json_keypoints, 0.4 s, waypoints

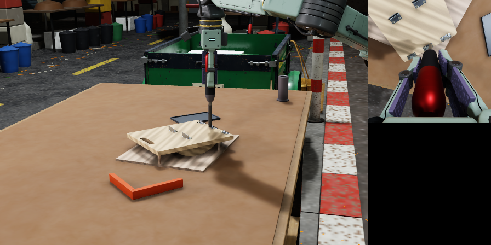R 716 90 188, 2 1 -100, 31 -95 0, 29. Base. Camera 386 1511 483, 27 -92 -28, -96 -27 -2
{"arm": {"points": [714.2, 89.0, 308.1, 708.6, 113.2, 188.1, 723.7, 66.3, 188.1]}, "base": [0.0, 0.0, 0.000]}

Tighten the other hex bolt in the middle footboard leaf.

{"arm": {"points": [714.3, 89.3, 305.3, 710.9, 106.2, 185.3, 721.5, 72.9, 185.4]}}
